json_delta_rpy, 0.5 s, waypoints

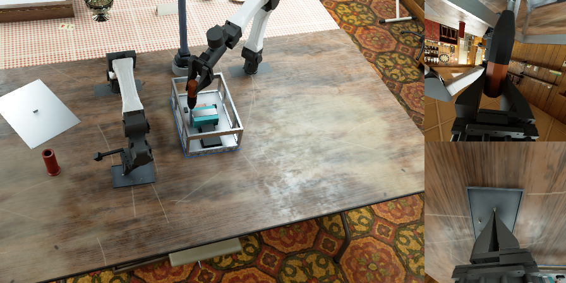R 505 -344 776, 1 -4 -100, -98 -18 -1, 2. L 334 -62 965, 58 -74 -34, 79 62 0, 34. Camera 1401 -410 2071, -58 25 -78, 29 95 9

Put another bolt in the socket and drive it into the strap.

{"right": {"position": {"x": -3.4, "y": -0.3, "z": 6.5}, "rotation": {"roll": 0.2, "pitch": -0.1, "yaw": -0.9}, "grip": 0.00}, "left": {"position": {"x": 1.0, "y": -1.4, "z": 4.5}, "rotation": {"roll": 0.6, "pitch": 0.4, "yaw": 0.0}, "grip": 0.32}}
